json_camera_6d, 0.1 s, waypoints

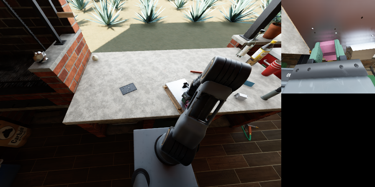R 375 57 776, 0 59 81, 95 -26 19, 37. Base. Head -4 54. Camera 716, 0 -59 -81
{"arm": {"position": [0.375, 0.057, 0.776], "rotation": [-0.320, -0.768, 0.555, 0.948, -0.258, 0.188], "gripper": 0.037}, "base": [0.000, 0.000, 0.000], "head": [-0.069, 0.943]}

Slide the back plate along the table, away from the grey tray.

{"arm": {"position": [0.398, 0.052, 0.780], "rotation": [-0.307, -0.774, 0.554, 0.952, -0.248, 0.181], "gripper": 0.027}, "base": [0.000, 0.000, 0.000], "head": [-0.071, 0.943]}
